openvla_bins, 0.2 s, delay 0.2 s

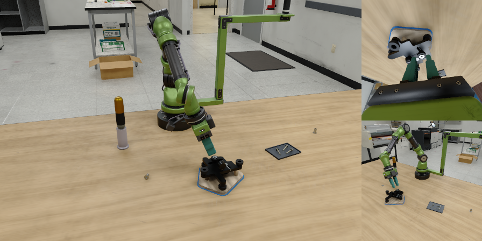R 98 94 1028, 38 79 48, -16 -45 88, 24. Camera 1404, 0 -89 -45

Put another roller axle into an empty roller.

111 129 125 130 161 154 71
